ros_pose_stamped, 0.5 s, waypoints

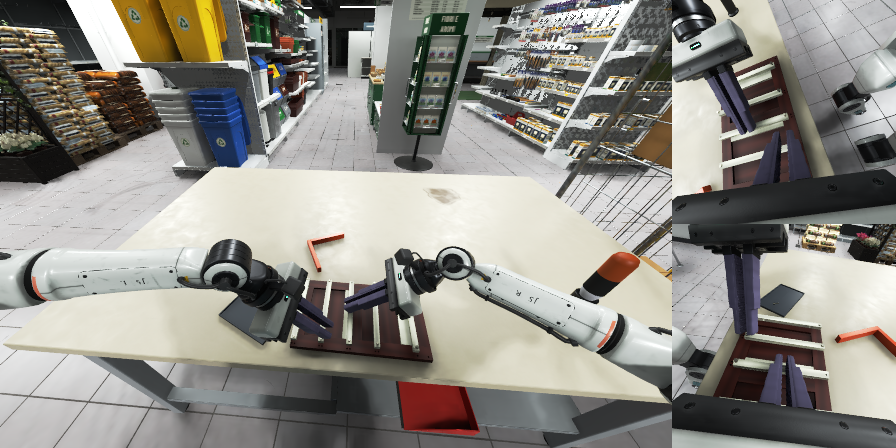R 471 -7 38, 2 75 -66, 100 -2 1, 7. L 397 47 57, 9 -53 -84, -97 13 -19, 11. Base. Head 4 38. Camera 155 6 532, 79 6 -61, 7 -100 0
right_pose: {position: {x: 0.4706, y: -0.0073, z: 0.0380}, orientation: {x: -0.651, y: -0.637, z: -0.298, w: 0.288}}
right_gripper: {position: 0.0072}
left_pose: {position: {x: 0.3970, y: 0.0466, z: 0.0569}, orientation: {x: 0.612, y: -0.740, z: 0.242, w: 0.137}}
left_gripper: {position: 0.0111}
base: {forward: 0.0000, left: 0.0000, turn_left: 0.000}
head: {pan: 0.071, tilt: 0.662}

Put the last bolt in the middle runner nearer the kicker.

right_pose: {position: {x: 0.4694, y: -0.0088, z: 0.0301}, orientation: {x: -0.653, y: -0.639, z: -0.290, w: 0.284}}
right_gripper: {position: 0.0086}
left_pose: {position: {x: 0.4073, y: 0.0848, z: 0.0582}, orientation: {x: 0.550, y: -0.812, z: 0.198, w: -0.010}}
base: {forward: 0.0000, left: -0.0001, turn_left: 0.000}
head: {pan: 0.069, tilt: 0.662}
